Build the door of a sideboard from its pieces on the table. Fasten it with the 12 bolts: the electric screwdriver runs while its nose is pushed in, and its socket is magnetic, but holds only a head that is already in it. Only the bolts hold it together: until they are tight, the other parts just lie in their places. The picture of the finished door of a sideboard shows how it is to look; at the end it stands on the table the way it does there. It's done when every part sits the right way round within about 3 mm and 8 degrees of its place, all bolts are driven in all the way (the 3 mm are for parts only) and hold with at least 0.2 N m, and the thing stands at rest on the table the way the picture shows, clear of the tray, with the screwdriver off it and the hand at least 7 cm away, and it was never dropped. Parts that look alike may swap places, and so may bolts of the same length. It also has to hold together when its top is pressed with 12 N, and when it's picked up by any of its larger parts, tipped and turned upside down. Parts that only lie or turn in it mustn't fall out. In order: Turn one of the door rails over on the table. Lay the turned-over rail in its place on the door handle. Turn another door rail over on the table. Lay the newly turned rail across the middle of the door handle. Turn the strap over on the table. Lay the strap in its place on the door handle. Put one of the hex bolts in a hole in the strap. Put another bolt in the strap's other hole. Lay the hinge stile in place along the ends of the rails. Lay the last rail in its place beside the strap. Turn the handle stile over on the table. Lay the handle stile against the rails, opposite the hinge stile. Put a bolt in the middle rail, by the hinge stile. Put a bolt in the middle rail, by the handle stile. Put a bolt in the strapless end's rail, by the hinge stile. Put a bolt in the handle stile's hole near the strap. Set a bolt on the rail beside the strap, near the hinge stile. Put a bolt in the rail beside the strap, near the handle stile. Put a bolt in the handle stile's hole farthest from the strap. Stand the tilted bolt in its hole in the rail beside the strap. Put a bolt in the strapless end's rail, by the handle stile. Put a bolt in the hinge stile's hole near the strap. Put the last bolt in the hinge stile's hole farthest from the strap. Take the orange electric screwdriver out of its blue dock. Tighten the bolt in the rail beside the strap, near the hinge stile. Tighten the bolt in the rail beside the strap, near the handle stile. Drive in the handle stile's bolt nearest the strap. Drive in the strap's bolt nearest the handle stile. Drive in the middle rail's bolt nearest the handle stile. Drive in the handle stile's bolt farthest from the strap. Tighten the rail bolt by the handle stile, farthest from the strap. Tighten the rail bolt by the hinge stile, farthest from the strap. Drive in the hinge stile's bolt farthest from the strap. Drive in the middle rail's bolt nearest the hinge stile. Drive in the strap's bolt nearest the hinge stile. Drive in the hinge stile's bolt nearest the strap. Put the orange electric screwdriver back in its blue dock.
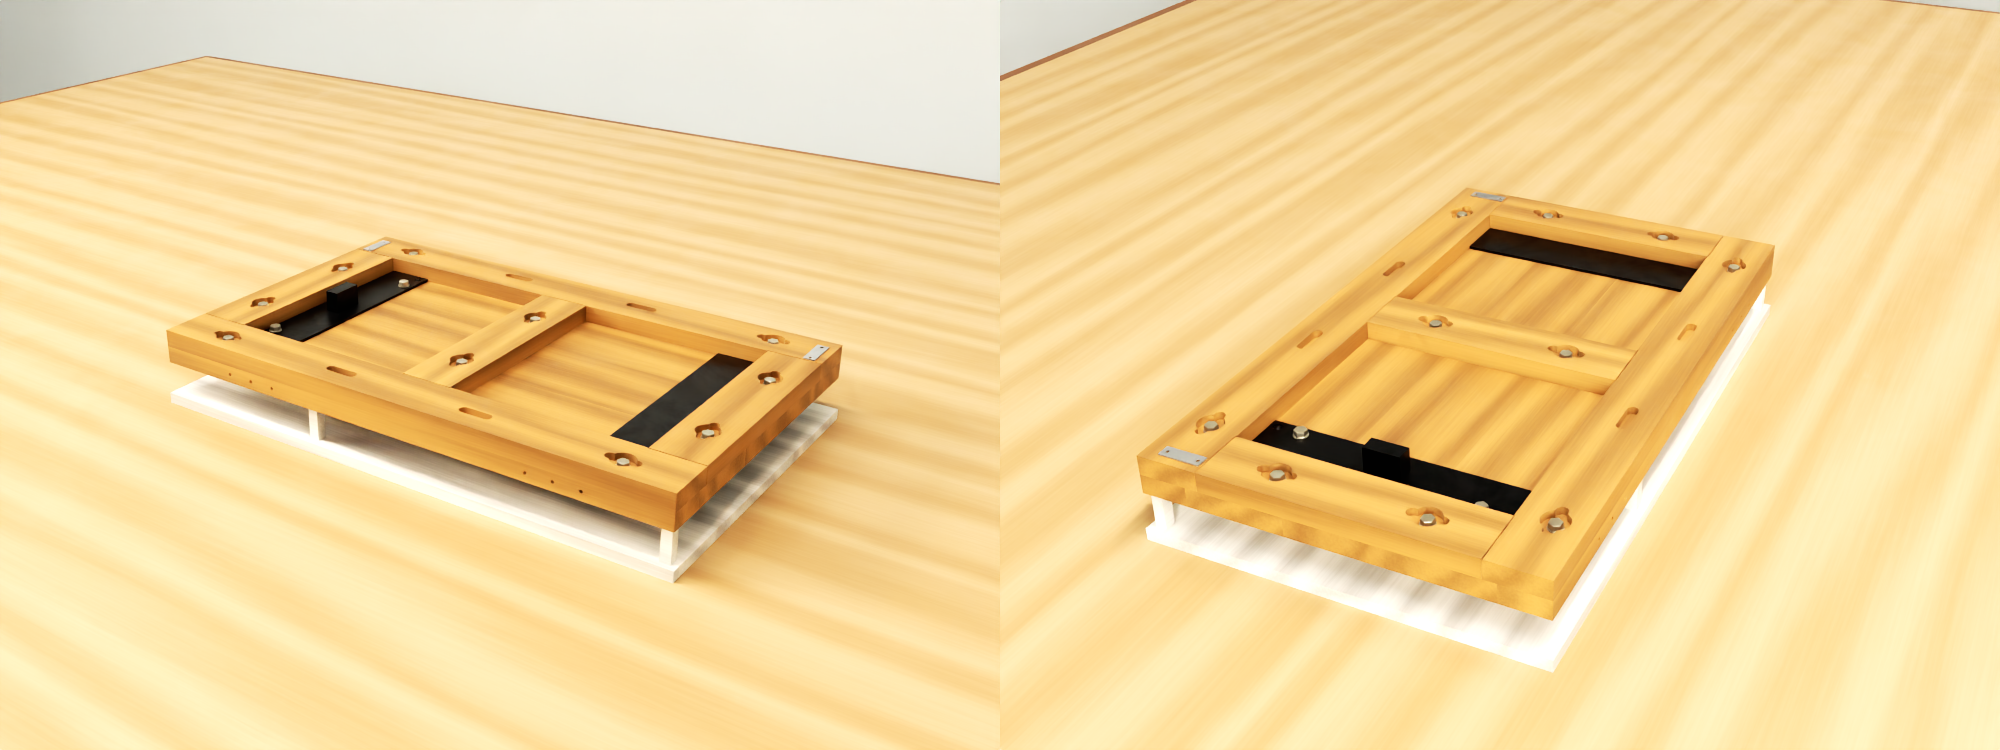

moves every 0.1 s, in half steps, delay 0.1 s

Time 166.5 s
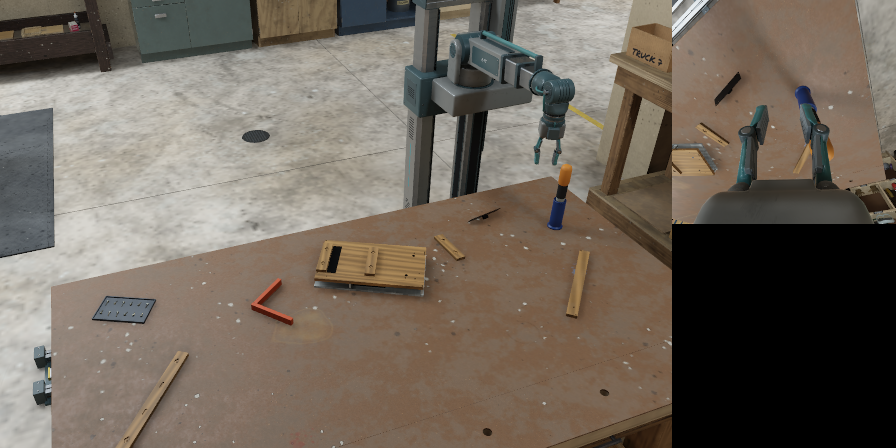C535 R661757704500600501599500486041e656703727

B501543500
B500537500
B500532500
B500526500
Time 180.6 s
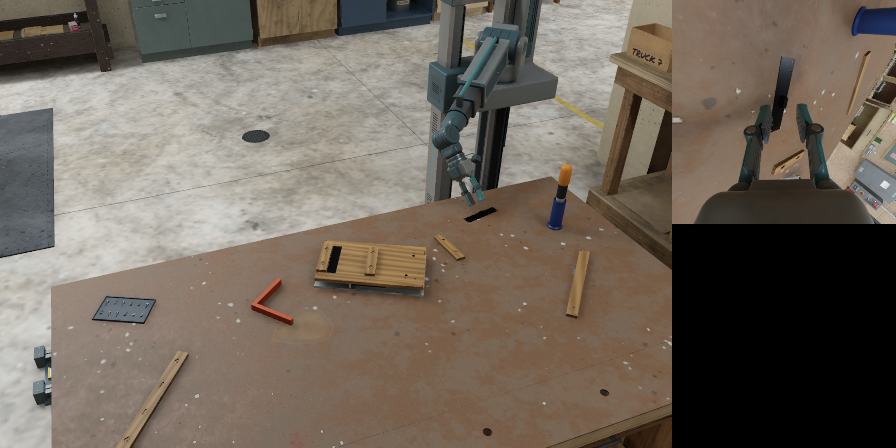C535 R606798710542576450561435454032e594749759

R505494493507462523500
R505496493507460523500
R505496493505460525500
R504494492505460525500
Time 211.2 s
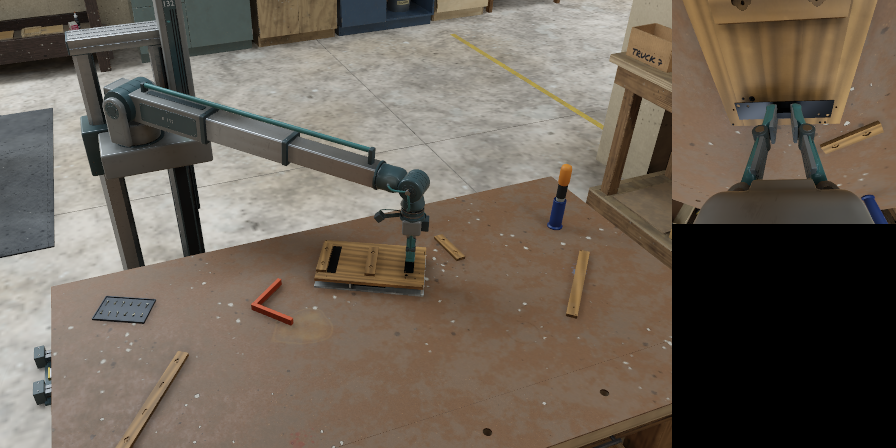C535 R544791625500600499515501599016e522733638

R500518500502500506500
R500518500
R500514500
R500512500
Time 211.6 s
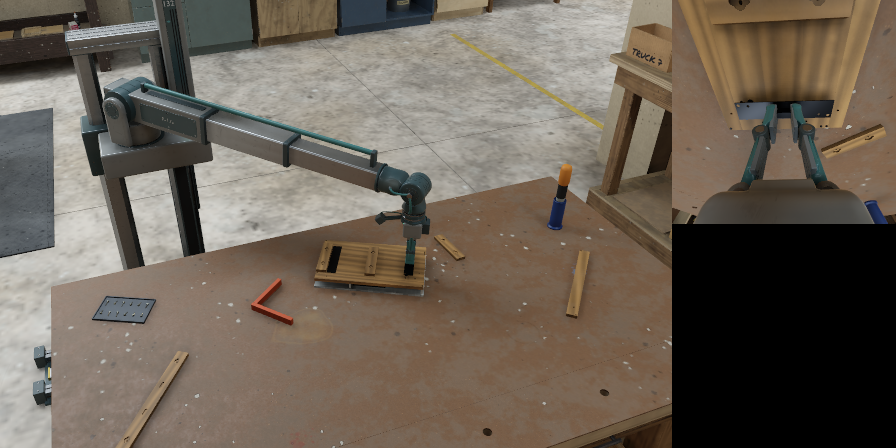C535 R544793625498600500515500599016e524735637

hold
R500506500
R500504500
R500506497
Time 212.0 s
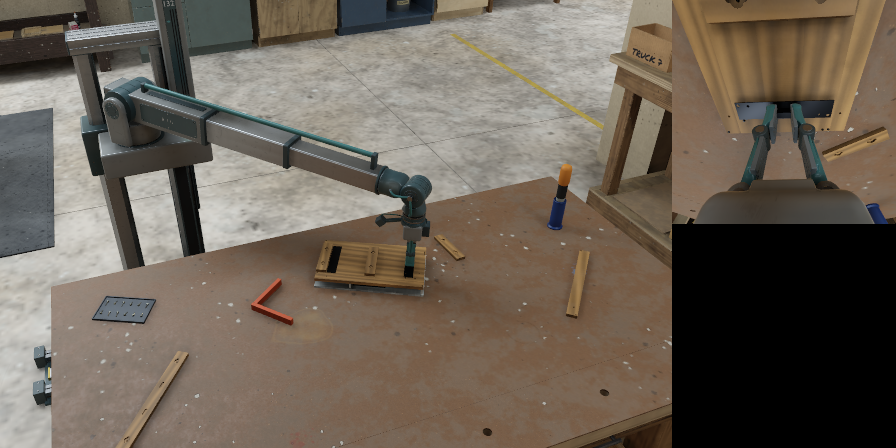C535 R544795625497600500515500599016e524737637

R500508497
R502508499
R500506500
hold
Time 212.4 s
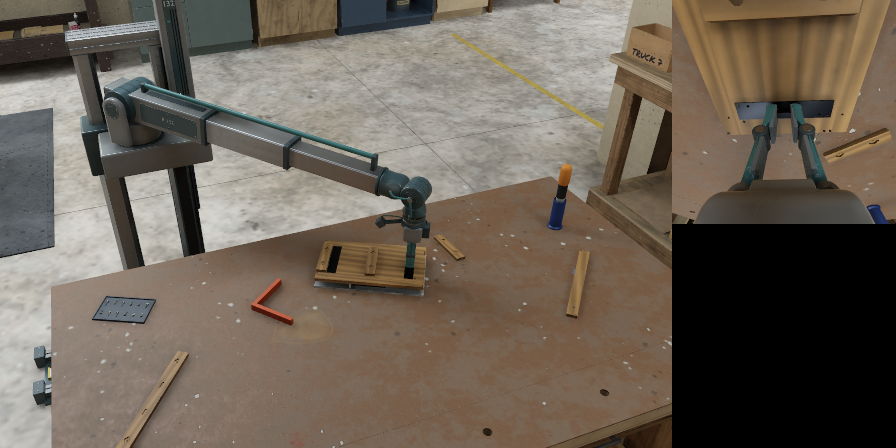C535 R544796625497600500515501599016e524738637

hold
R498502501500500500500
hold
hold
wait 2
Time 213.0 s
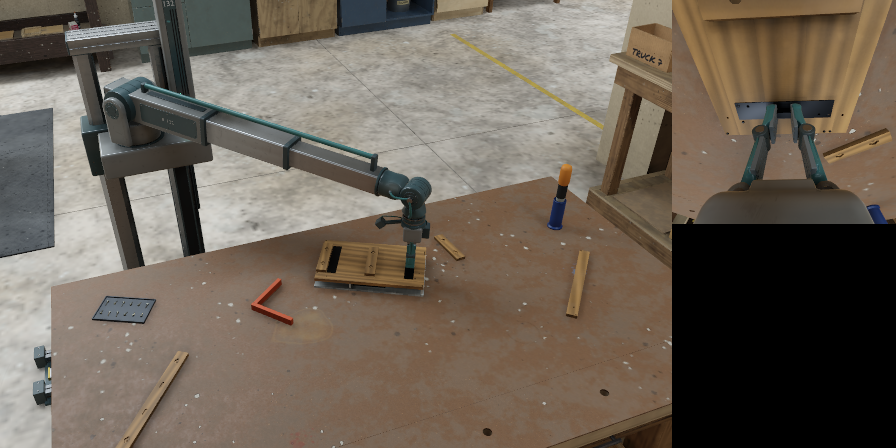C535 R544796625498600500515501599016e524738637

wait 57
R500502500500500500514
R500502500500500500512
hold
R500500500
R500488500
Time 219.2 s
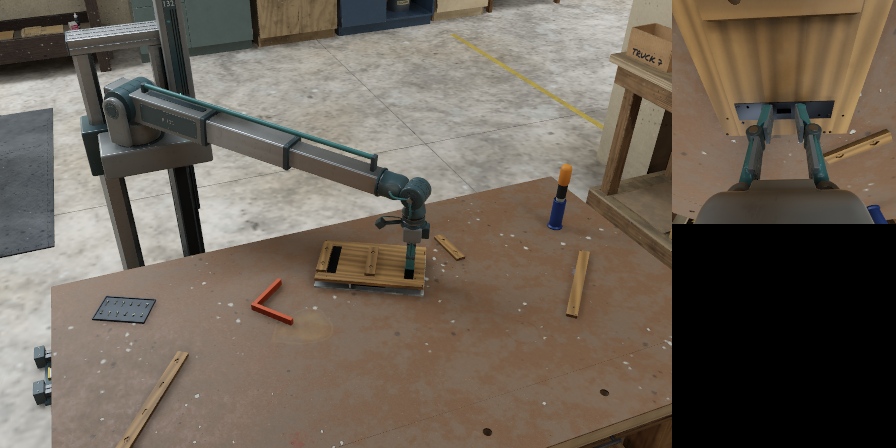C535 R544796625498600500515501599029e523738637

R498470501
R498454501
R498446501
R501454502
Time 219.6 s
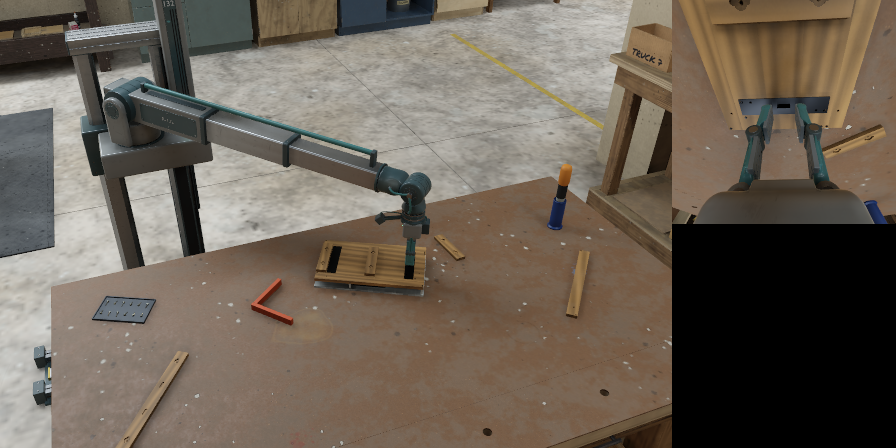C535 R544791625498600500515501599029e523735637

hold
R501490502
hold
hold
hold
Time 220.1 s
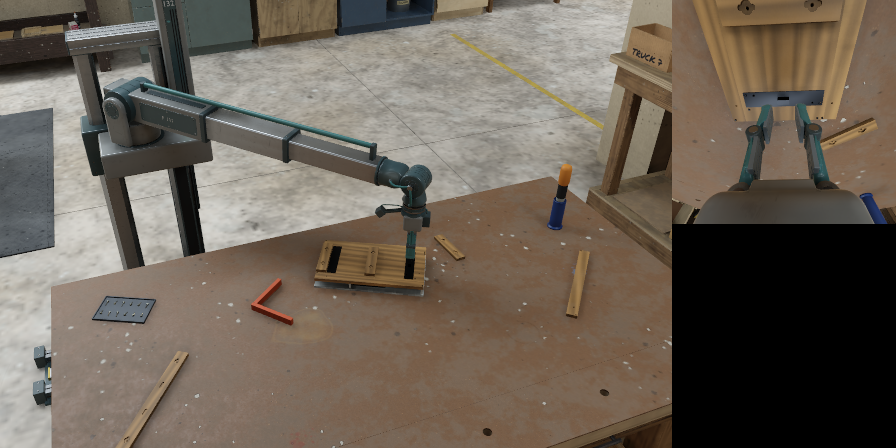C535 R544787625498600500515501599029e523729637

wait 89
R500500500500500500482
R486500499500496500500
R463500497500492500500
R431502490500486500500
R403504485500480500500
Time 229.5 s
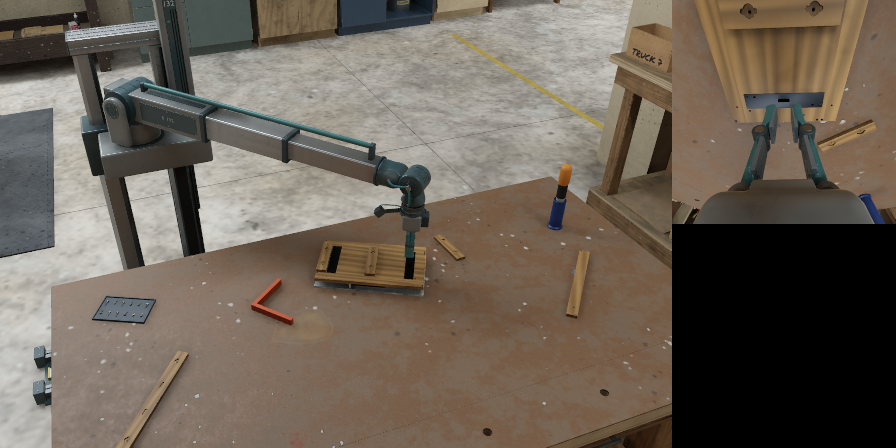C535 R542787625498600500513501599010e521729637

R380506479500474500500
R367508476500470500500
R366506478500470500500
R370506477500470500500
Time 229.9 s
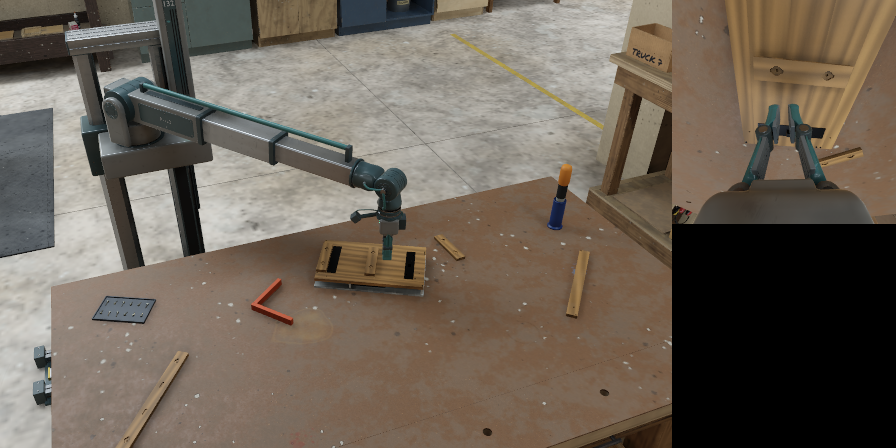C535 R524788622498600499499501600011e504730635

R374506478500470500500
R374506478500470500500
R371506478500470500500
R370504477500470500500
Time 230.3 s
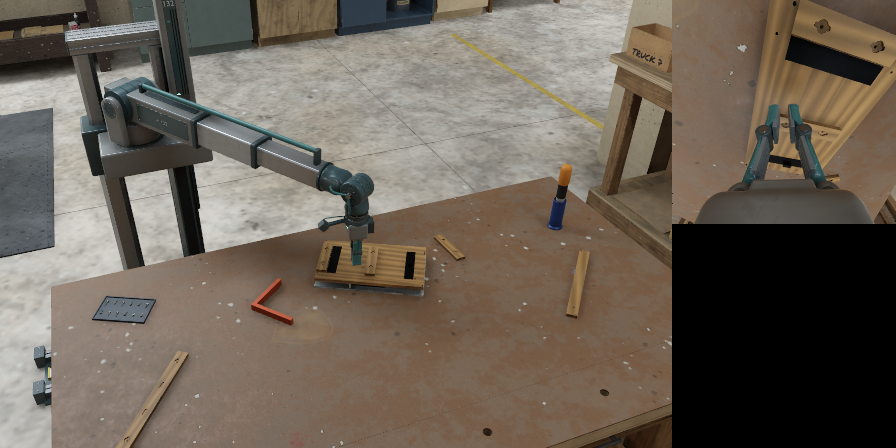C535 R502789618499600499482501598011e483731633

R369504475500472500500
R369506475501472502500
R369506475501470502500
R369506475500470500500
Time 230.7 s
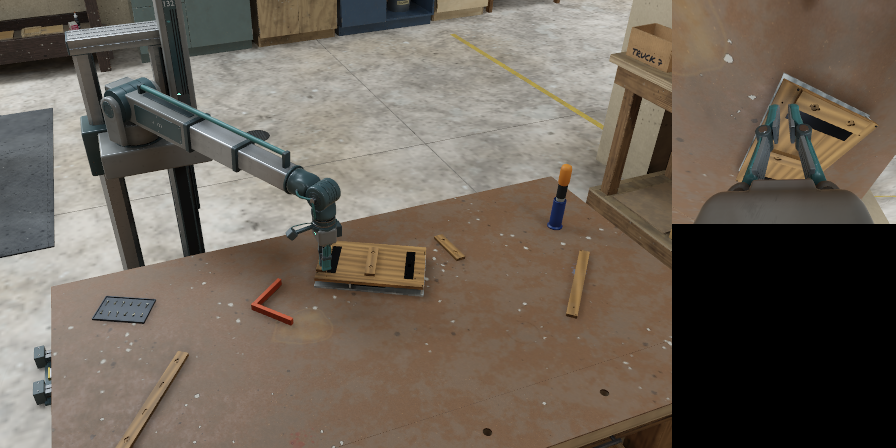C535 R480790614499600499465501594011e461732630

R367506476500470500500
R366506478500470500500
R366508478500470500500
R367508476500470500500
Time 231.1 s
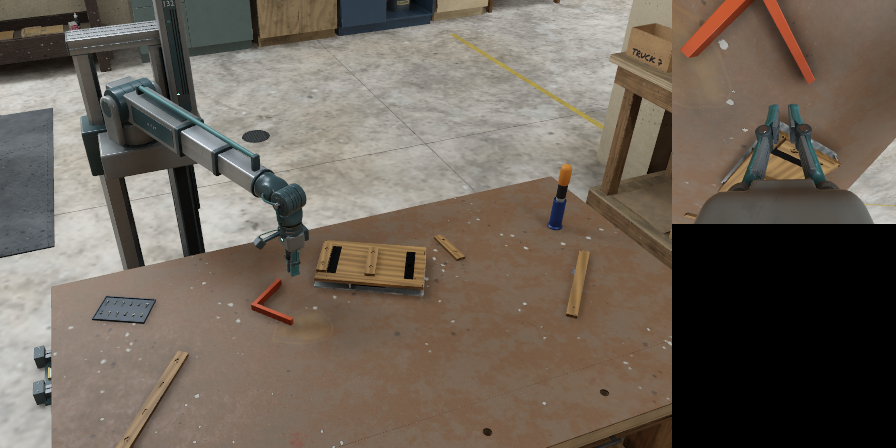C535 R458791610499600499449500586011e440732628

R367508476500472500500
R370506479498472501500
R371504481498470501500
R371504478498470501500
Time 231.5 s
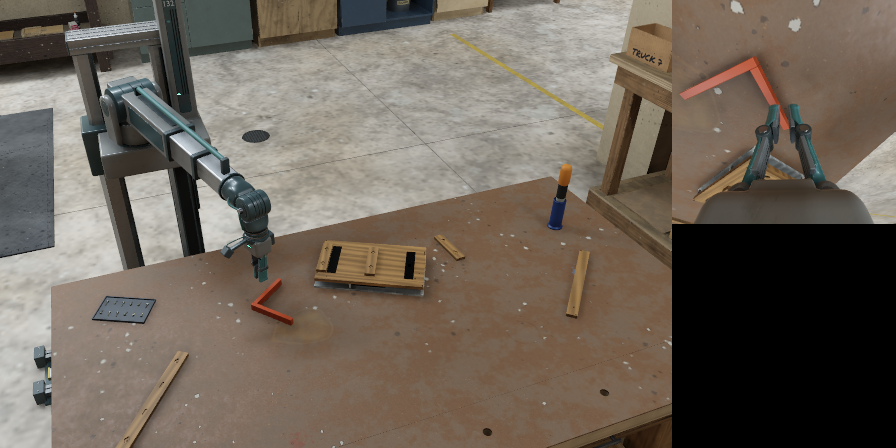C535 R433792605500600499433500575011e415733625

R370504477500470500500
R371504475500470500500
R373506477500470500500
R373508477500470500500
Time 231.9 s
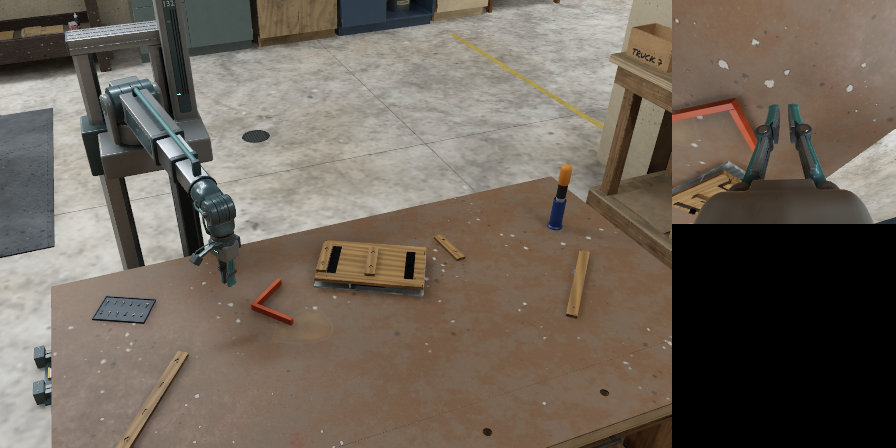C535 R413793602500600499423501563011e400734623

R371510478501472502500
R370506479500472503500
R370506479500470503500
R368506481498470501500
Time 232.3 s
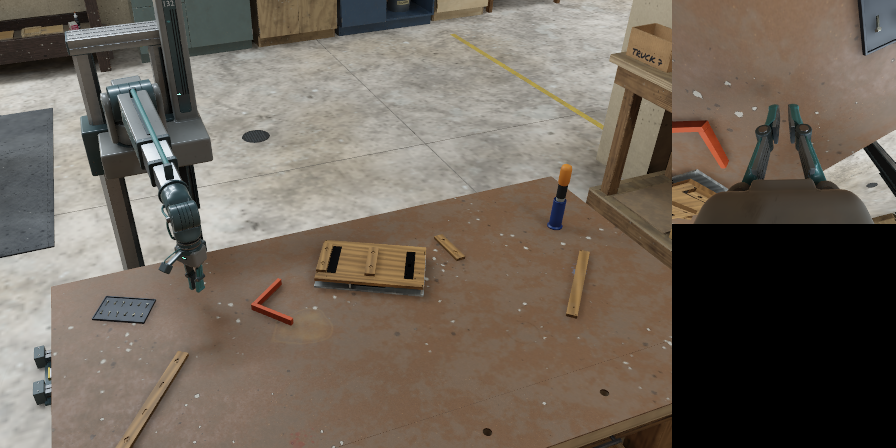C535 R392794598500600500413500549011e381735621

R368506478500470500500
R369506475500470500500
R376510477500472500500
R387516481500474500500
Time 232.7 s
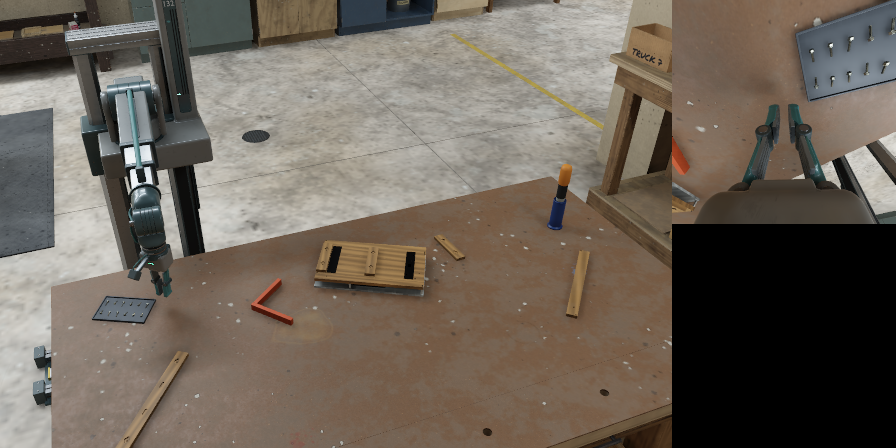C535 R370795594500600500406500533011e362735618

R414524489500482500500
R448534494498488501500
R477532498
R493522498500498503500
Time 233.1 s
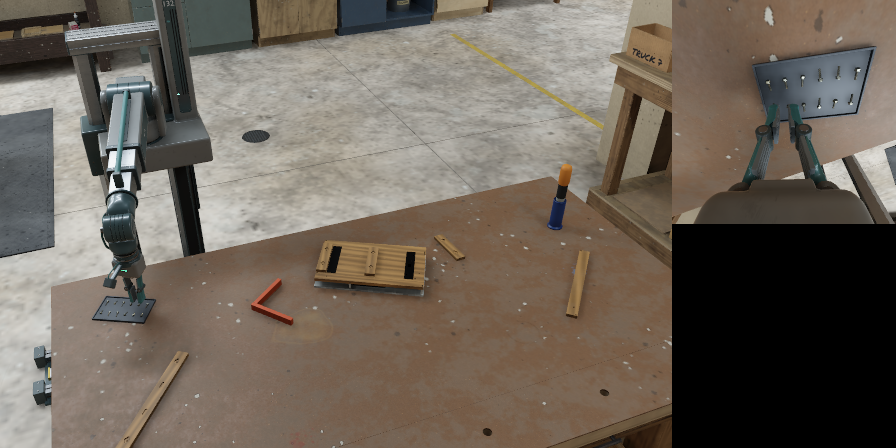C535 R353800592501600500402501520011e348740616

hold
hold
hold
hold
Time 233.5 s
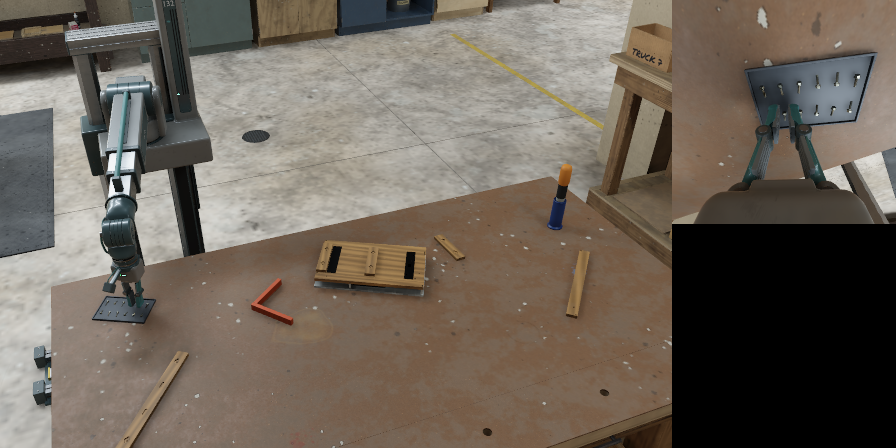C535 R353801591500600500402500520011e348741616

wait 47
R500502500
R500510500500496500500
R499518498
R499522498502496499500
R499518498
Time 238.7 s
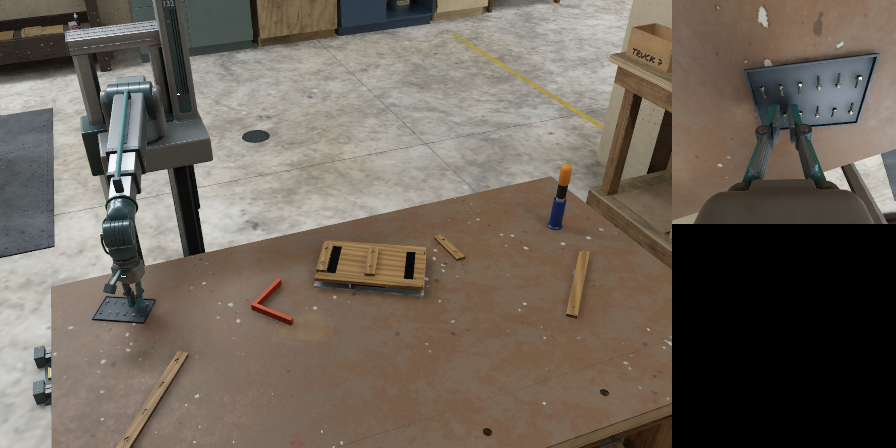C535 R353803591500600500402500519011e348742616

hold
R502504499
hold
hold
hold
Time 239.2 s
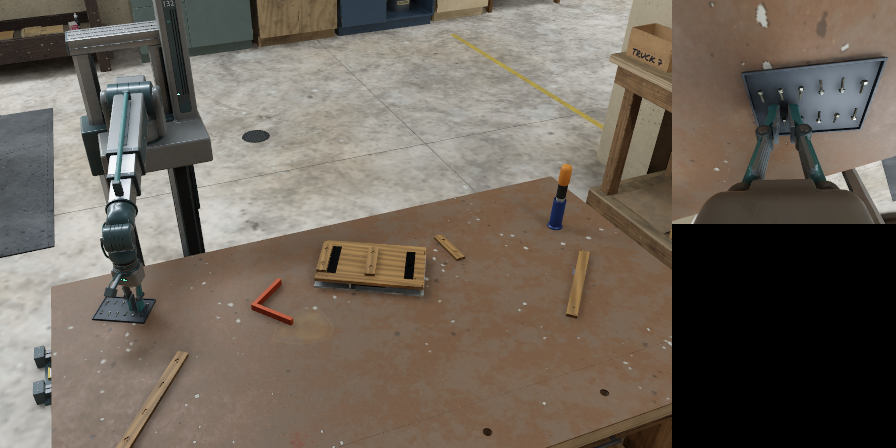C535 R353805591500600500402500518011e348744615

hold
R500502500
R500502500500500500489
hold
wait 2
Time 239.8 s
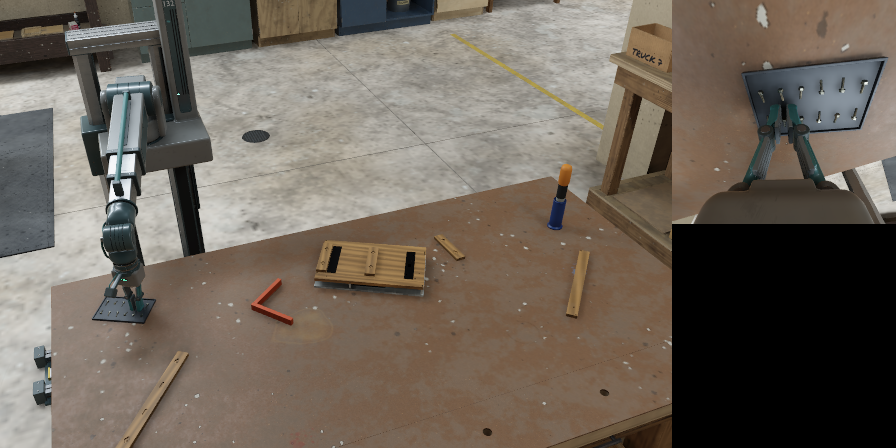C535 R353805591500600500402500518006e348744615

hold
hold
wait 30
R500490500
R503472503
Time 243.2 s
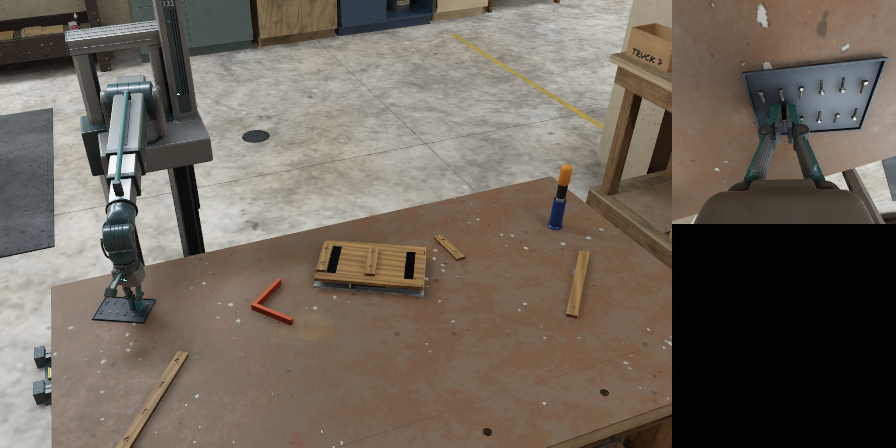C535 R353805591500600500402500518006e348744615

R522458507496500501500
R555460516488500502500
R590472523481500503500
R613482528477500504500
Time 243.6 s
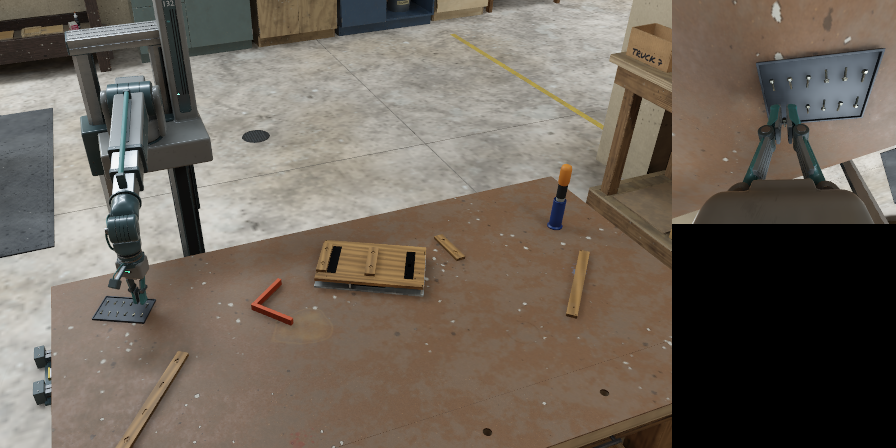C535 R358799593499600497402500518006e351739617

R622488530475500505500
R624492529474500504500
R624494531474500504500
R625490533474500504500
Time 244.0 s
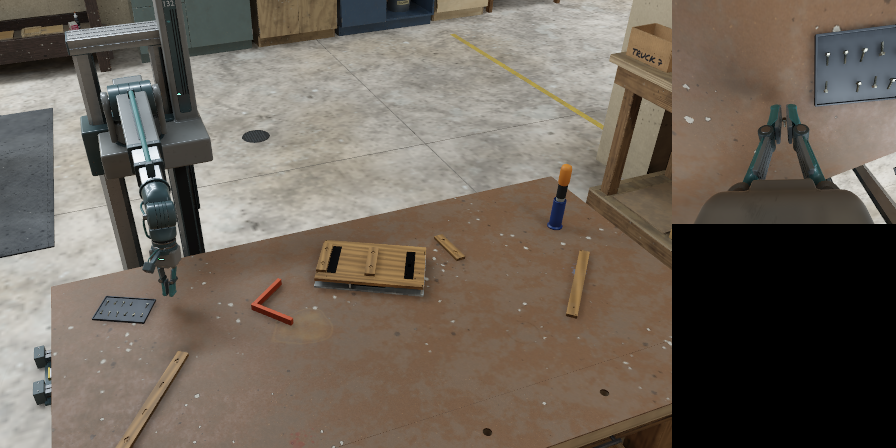C535 R378797598496598482402500518006e368737629

R626488534474500504500
R629488532474500504500
R630492529473500502500
R628496527473500502500
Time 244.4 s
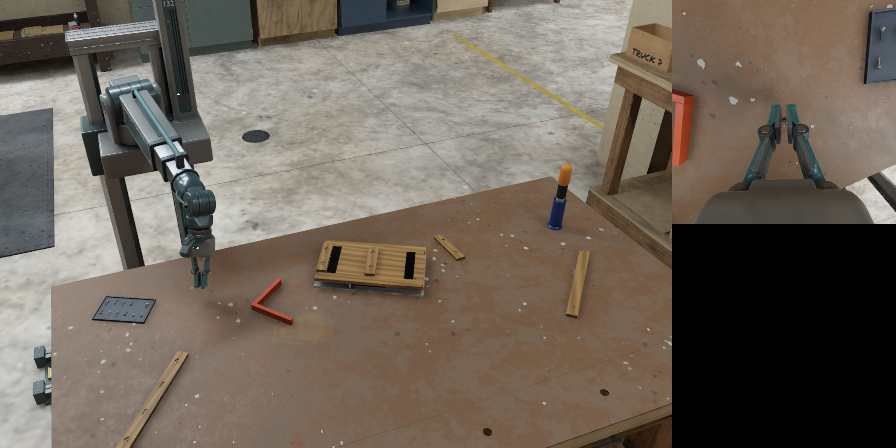C535 R400795603494594467402500518006e387738641

R627494529474500504500
R628490527474500504500
R630488526474500504500
R630488526474500504500
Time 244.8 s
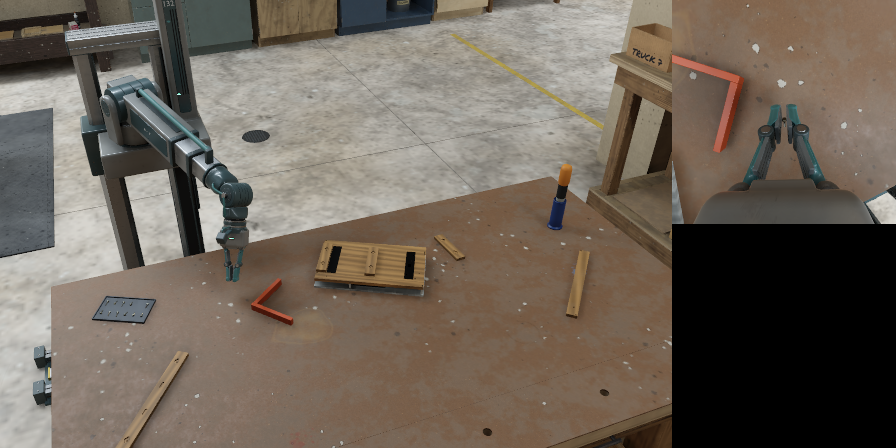C535 R424793609492587451402501518006e411740654

R628488527474500504500
R627490529474500504500
R625490530474500504500
R628490530474500504500
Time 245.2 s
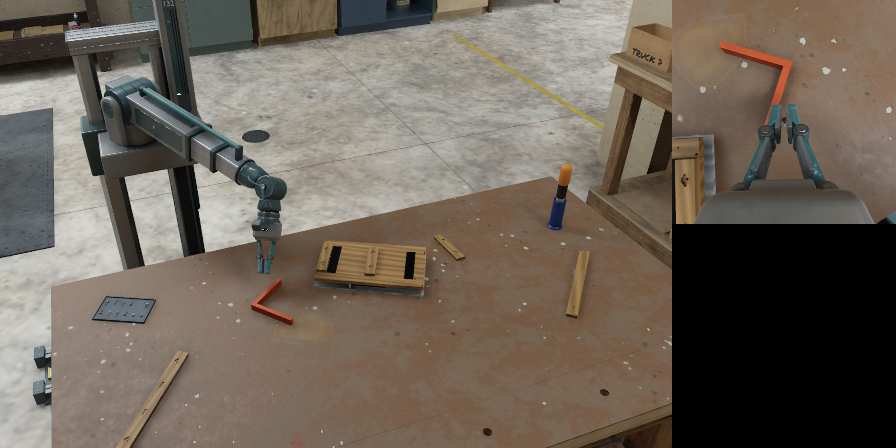C535 R443792613490579440402501519006e426742661

R628488530473500505500
R627490529474500506500
R627490529474500506500
R631488528474500504500
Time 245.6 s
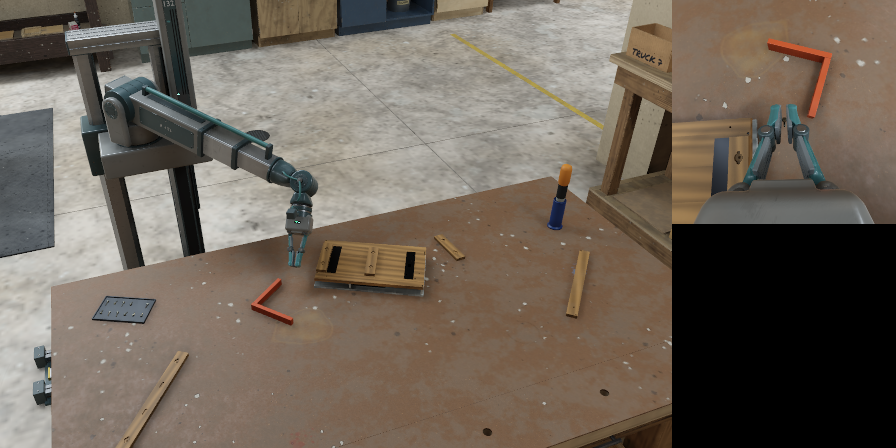C535 R465790618488569429402501518006e447746670

R632488529474500504500
R629486532474500504500
R628490533473500505500
R629492532473500505500
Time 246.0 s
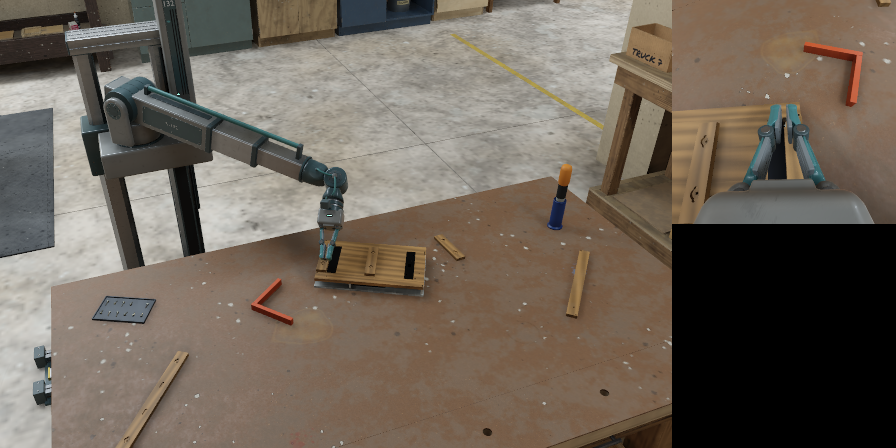C535 R487788624486557419402502518006e469750678

R631496533474500504500
R629494532474500504500
R629494532474500504500
R631492531474500506500
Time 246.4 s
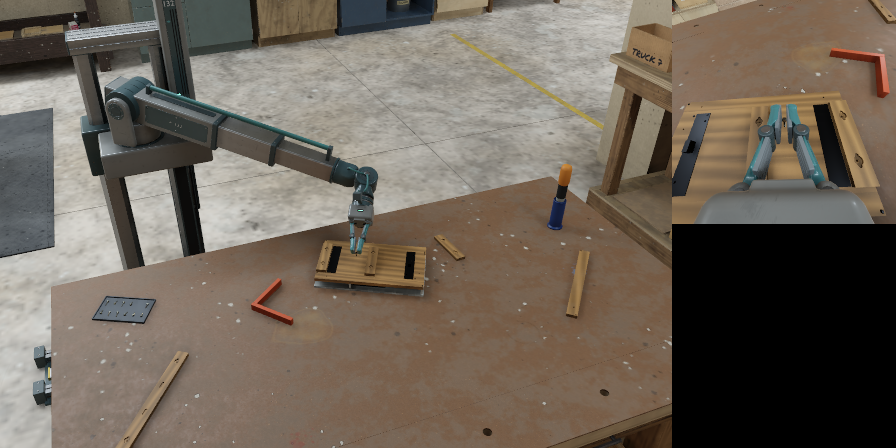C535 R509786629484543411402502518006e491756686

R632492532474500506500
R630490536473500505500
R626492537474500504500
R621494534474500504500
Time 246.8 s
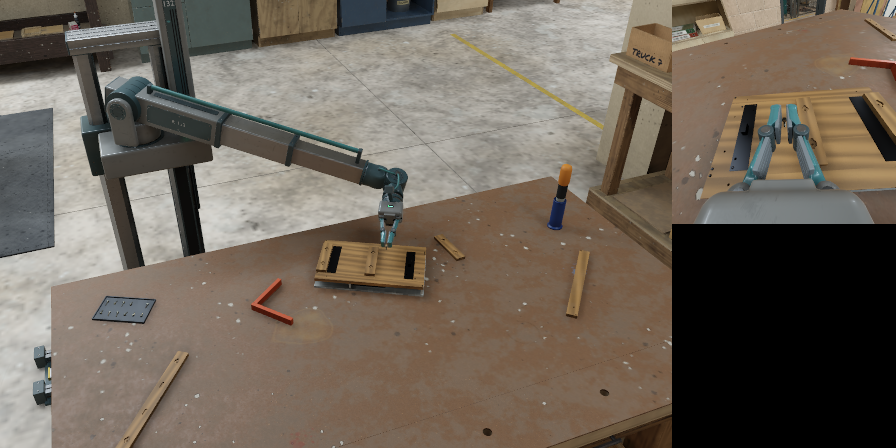C535 R533785636483527405402502518006e519764695

R604504527480500504500
R577520516484500503500
R543534508
R518544503496498501500
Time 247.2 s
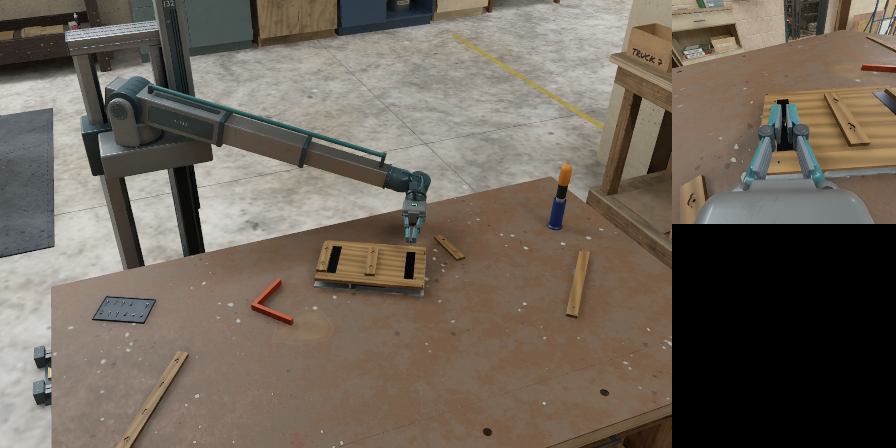C535 R548787640482517403402502518006e534772699

R504538502
R498524501
hold
hold
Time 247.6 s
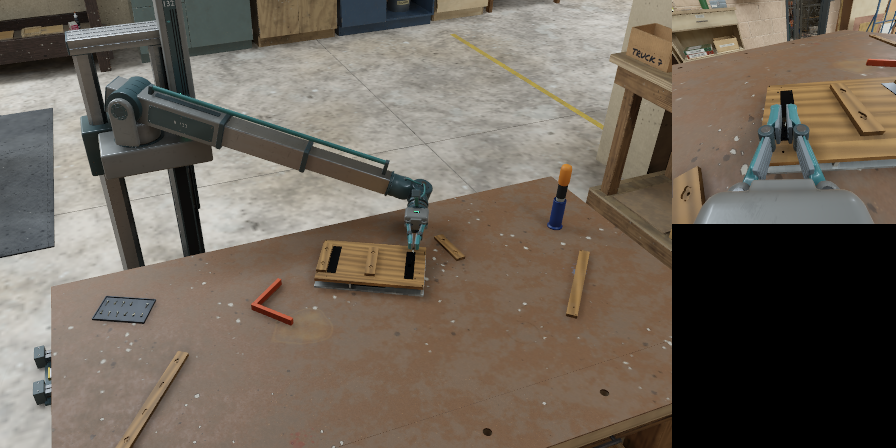C535 R548792640483516403402502518006e534777699

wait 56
R502504499
R503510500
R503514500
R500512500
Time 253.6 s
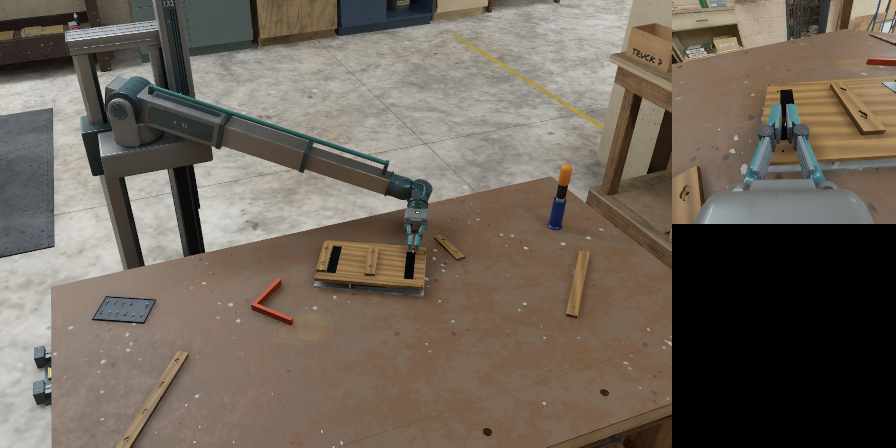C535 R549793640483516403402502518006e534777699

R500510500
R499508498
hold
R500504500
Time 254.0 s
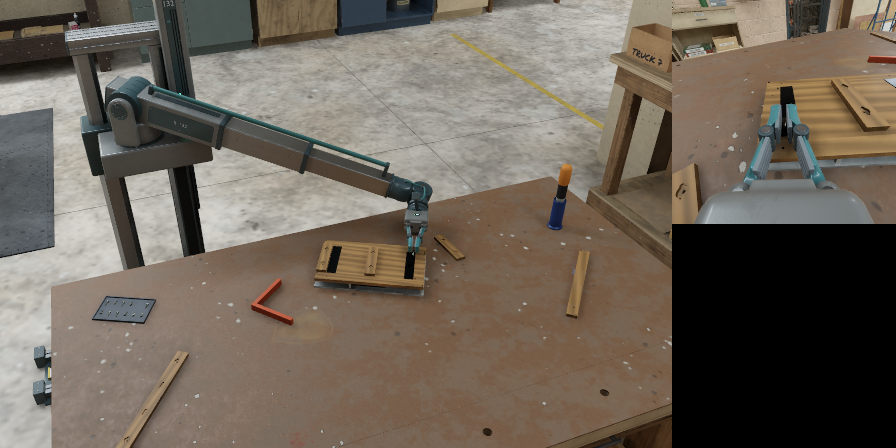C535 R549795640483516403402502518006e534779699

R500504500500500500500
hold
hold
R500504500500500500500
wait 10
R502504499
R503504497
hold
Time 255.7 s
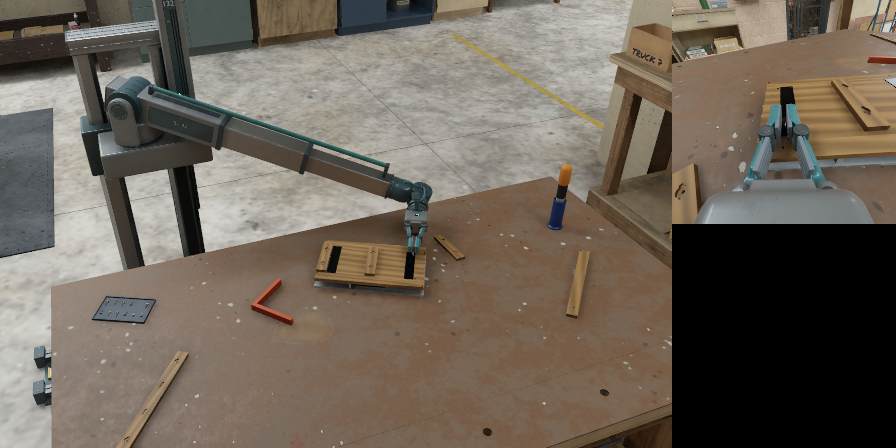C535 R549795640483515403402503517006e534779699

hold
hold
hold
hold
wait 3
